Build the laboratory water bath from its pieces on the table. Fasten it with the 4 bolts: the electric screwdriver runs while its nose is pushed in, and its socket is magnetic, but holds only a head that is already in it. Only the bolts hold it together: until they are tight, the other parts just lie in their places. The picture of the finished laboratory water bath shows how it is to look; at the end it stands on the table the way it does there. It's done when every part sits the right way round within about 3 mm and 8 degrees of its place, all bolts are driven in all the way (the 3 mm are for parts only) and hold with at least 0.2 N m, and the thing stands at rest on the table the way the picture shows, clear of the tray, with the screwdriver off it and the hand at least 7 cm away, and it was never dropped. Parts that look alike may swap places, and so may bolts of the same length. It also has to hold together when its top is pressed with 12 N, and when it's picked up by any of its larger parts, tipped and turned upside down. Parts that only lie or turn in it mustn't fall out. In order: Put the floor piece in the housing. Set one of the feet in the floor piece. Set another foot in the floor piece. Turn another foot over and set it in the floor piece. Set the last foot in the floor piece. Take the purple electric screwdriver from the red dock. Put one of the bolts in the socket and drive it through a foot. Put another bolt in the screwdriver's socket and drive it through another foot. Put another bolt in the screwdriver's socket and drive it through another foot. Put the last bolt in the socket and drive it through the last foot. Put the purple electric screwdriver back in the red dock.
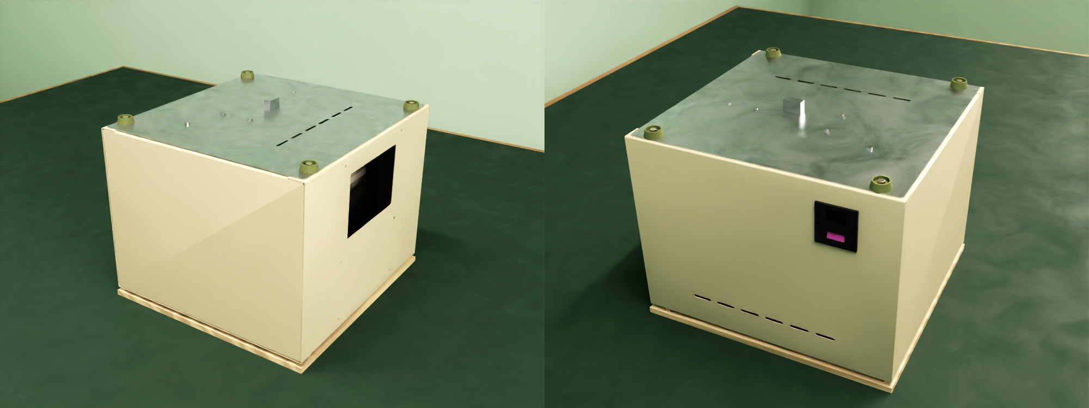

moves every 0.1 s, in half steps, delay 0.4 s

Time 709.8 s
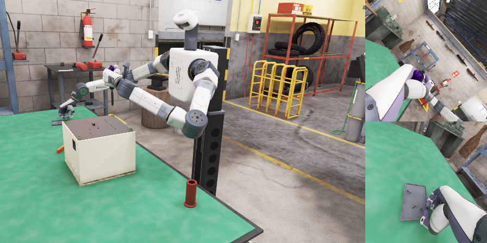C519 R321660695504598481400505502000t518536606i518558608m506543574r490541566l479539559e416596741 L422559599506489599599512495000t535436603i520463569m505464569r491468564l478470562e517600532

R501512502
R501516502
Ri500501501
hold
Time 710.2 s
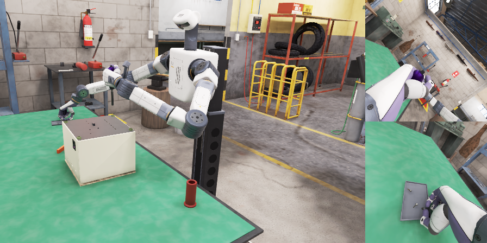C519 R321663695504598481400504502000t518536606i518558607m506543574r490541566l479539559e416597740 L422559599506489599599512495000t535436603i520463569m505464569r491468564l478470562e517600532

hold
Ri499502502
hold
hold
R503512501i499503502
